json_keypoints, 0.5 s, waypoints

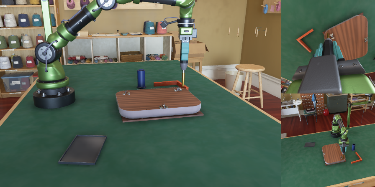R 551 -57 183, 0 0 -100, -25 -97 0, 32. Camera 200 -1078 375, 15 94 -32, 99 -16 -1
{"arm": {"points": [550.5, -57.4, 303.3, 557.3, -32.1, 183.3, 544.4, -82.8, 183.3]}}

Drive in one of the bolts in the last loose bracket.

{"arm": {"points": [534.6, -62.9, 301.6, 537.8, -52.7, 181.7, 532.6, -73.1, 181.6]}}
